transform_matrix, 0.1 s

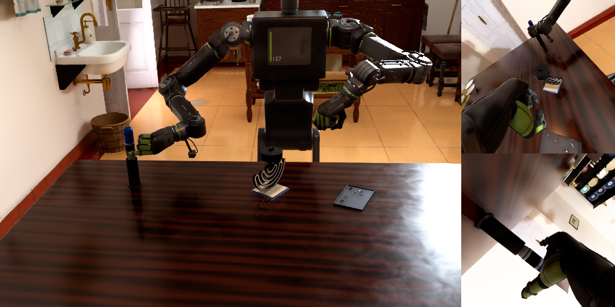R 457 -528 155, -11 -99 -5, 99 -10 -13, 71, tips 15 -13 123, 15 103 124, 6 44 74, -10 40 66, -21 39 59. L 474 127 217, -7 -2 -100, -21 98 0, 5, tips 18 -32 106, 18 -61 107, 6 -44 74, -10 -40 66, -21 -39 59. Base. Camera 2046 0 828, -91 -11 -40, -11 99 -4
right matrix: -0.120 0.987 -0.111 0.457 0.067 -0.103 -0.992 -0.528 -0.991 -0.126 -0.054 0.155; gripper: 0.071; thumb: 0.015 -0.013 0.123; index: 0.015 0.103 0.124; middle: 0.006 0.044 0.074; ring: -0.010 0.040 0.066; little: -0.021 0.039 0.059
left matrix: -0.975 -0.212 -0.068 0.474 -0.211 0.977 -0.016 0.127 0.070 -0.001 -0.998 0.217; gripper: 0.005; thumb: 0.018 -0.032 0.106; index: 0.018 -0.061 0.107; middle: 0.006 -0.044 0.074; ring: -0.010 -0.040 0.066; little: -0.021 -0.039 0.059
base: 0.000 0.000 0.000

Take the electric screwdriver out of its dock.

right matrix: -0.118 0.987 -0.109 0.457 0.064 -0.102 -0.993 -0.534 -0.991 -0.124 -0.051 0.153; thumb: 0.015 -0.012 0.123; index: 0.015 0.106 0.124; ring: -0.010 0.040 0.065
left matrix: -0.975 -0.211 -0.068 0.474 -0.211 0.977 -0.015 0.128 0.070 -0.001 -0.998 0.217; thumb: 0.018 -0.033 0.106; index: 0.017 -0.061 0.107; middle: 0.006 -0.044 0.075
